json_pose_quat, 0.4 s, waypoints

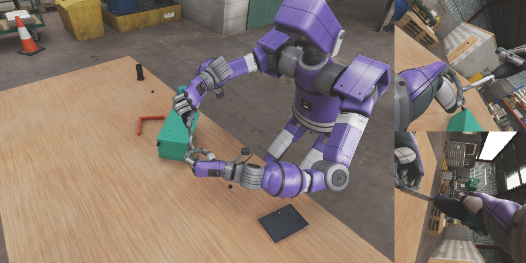R 672 -109 364, 79 -42 -45, 56 79 24, 0, tips 65 96 78, 21 36 86, 4 31 77, -11 23 57. L 635 -48 217, -9 -99 -5, -100 9 0, 0, tips 18 -39 106, 20 -51 108, 7 -45 63, -11 -43 56. Base. Camera 998 475 845, -45 -61 -65, -80 60 0
{"right": {"position": [0.672, -0.109, 0.364], "rotation": [0.519, 0.318, 0.791, -0.058], "gripper": 0.000, "thumb": [0.065, 0.096, 0.078], "index": [0.021, 0.036, 0.086], "middle": [0.004, 0.031, 0.077], "ring": [-0.011, 0.023, 0.057]}, "left": {"position": [0.635, -0.048, 0.217], "rotation": [0.508, 0.488, -0.537, 0.464], "gripper": 0.000, "thumb": [0.018, -0.039, 0.106], "index": [0.020, -0.051, 0.108], "middle": [0.007, -0.045, 0.063], "ring": [-0.011, -0.043, 0.056]}, "base": [0.000, 0.000, 0.000]}

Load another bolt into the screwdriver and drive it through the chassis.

{"right": {"position": [0.664, -0.116, 0.362], "rotation": [0.483, 0.399, 0.770, -0.123], "thumb": [0.064, 0.095, 0.080], "index": [0.021, 0.037, 0.077], "middle": [0.005, 0.033, 0.069], "ring": [-0.011, 0.027, 0.051]}, "left": {"position": [0.635, -0.048, 0.218], "thumb": [0.019, -0.044, 0.104], "index": [0.021, -0.046, 0.105]}}
